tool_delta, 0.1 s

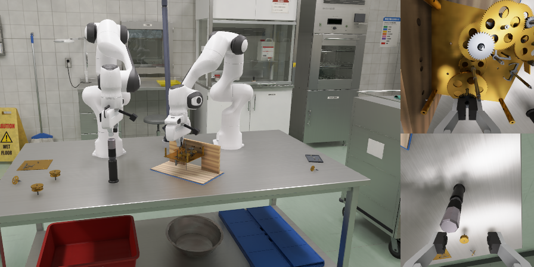R -375 414 1534, 0 100 0, -7 0 -100, 52. L -93 520 1719, 5 100 -3, -41 -1 -91, 3. Camera 663, 0 26 96, 100 -2 0

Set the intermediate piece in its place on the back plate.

R500500500 L501500501500500500501
